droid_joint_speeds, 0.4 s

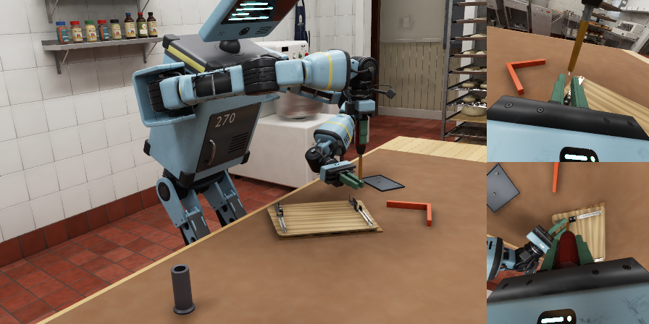R joints 125 -6 -98 58 104 -88 20, 543 79 1001, 0 1 -100, 69 -72 -1, 30. L joints 99 32 -125 113 -34 -72 -59, 532 83 851, 92 -35 -16, -35 -94 0, 13. Torso joints 424. Base. Camera 1174 -1157 1352, -64 71 -29, 75 65 -6

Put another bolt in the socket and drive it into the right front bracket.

[0.02, -0.01, 0.03, -0.02, 0.01, -0.04, -0.01, 1.00, -0.01, 0.00, 0.00, -0.01, 0.00, 0.00, 0.01, 0.88, 0.002, 0.000, 0.000, 0.000]
